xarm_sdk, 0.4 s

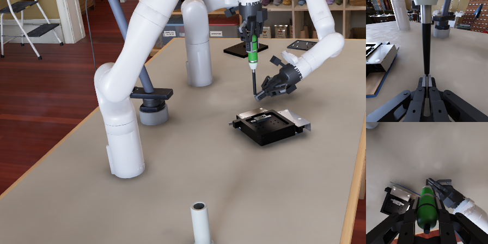R 325 149 228, -1 0 -100, 30 95 0, 31. L 342 166 34, -71 -59 -39, -64 77 0, 2. Camera 810 -1582 851, -36 82 -44, 93 35 -12
right.set_servo_cartesian([324.8, 148.9, 227.8, -179.9, -0.5, 162.6])
right.set_gripper_position(308)
left.set_servo_cartesian([341.7, 165.6, 34.0, -180.0, -67.3, -140.0])
left.set_gripper_position(21)

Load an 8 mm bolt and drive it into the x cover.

right.set_servo_cartesian([324.7, 148.9, 227.8, -179.9, -0.5, 158.1])
right.set_gripper_position(4)
left.set_servo_cartesian([341.5, 165.6, 34.3, -180.0, -67.4, -140.0])
left.set_gripper_position(2)
